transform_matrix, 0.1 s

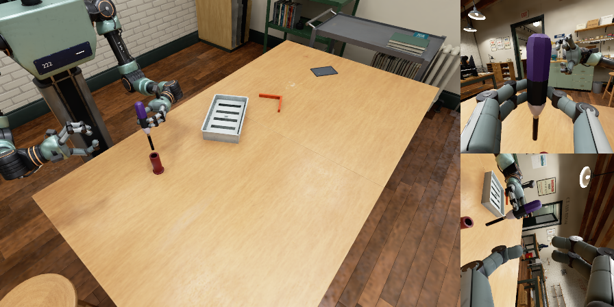R 584 -155 314, 35 94 4, 11 -8 99, 40, tips 0 -29 129, 12 28 131, -12 28 131. L 594 19 265, 40 -91 6, -90 -41 -13, 24, tips 0 21 145, 12 -21 146, -12 -21 146. Base. Camera 1317 -348 877, -45 52 -72, 76 65 -1
right matrix: -0.930 0.111 0.351 0.584 0.343 -0.082 0.936 -0.155 0.133 0.990 0.038 0.314; gripper: 0.040; thumb: 0.000 -0.029 0.129; index: 0.012 0.028 0.131; middle: -0.012 0.028 0.131
left matrix: -0.144 -0.903 0.404 0.594 0.006 -0.410 -0.912 0.019 0.990 -0.129 0.065 0.265; gripper: 0.024; thumb: 0.000 0.021 0.145; index: 0.012 -0.021 0.146; middle: -0.012 -0.021 0.146
base: 0.000 0.000 0.000

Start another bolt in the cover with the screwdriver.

right matrix: -0.930 0.111 0.350 0.584 0.343 -0.082 0.936 -0.155 0.132 0.990 0.039 0.314; gripper: 0.041; index: 0.012 0.028 0.130
left matrix: -0.145 -0.903 0.404 0.594 0.007 -0.409 -0.912 0.019 0.989 -0.129 0.065 0.266; gripper: 0.010; thumb: 0.000 -0.002 0.136; index: 0.012 -0.003 0.139; middle: -0.012 -0.003 0.139
base: 0.000 0.001 0.000
